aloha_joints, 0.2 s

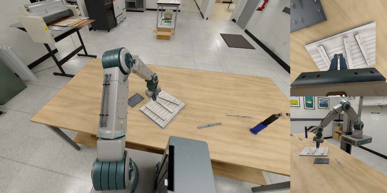R joints 78 49 -25 96 17 35 118, -28 -558 90, -16 -6 -99, -71 -68 16, 6. Torso joints 534. Base. Head -80 47. Camera -62 71 786, 12 -67 -73, -98 -17 0
[1.365, 0.853, -0.434, 1.668, 0.295, 0.607, 2.066, 0.05, 0.534, 0.000, 0.000, 0.000, -1.395, 0.816]

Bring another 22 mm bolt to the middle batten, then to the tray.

[1.249, 0.950, -0.475, 1.497, 0.209, 0.832, 2.107, 0.00, 0.534, 0.000, 0.000, 0.000, -1.395, 0.816]
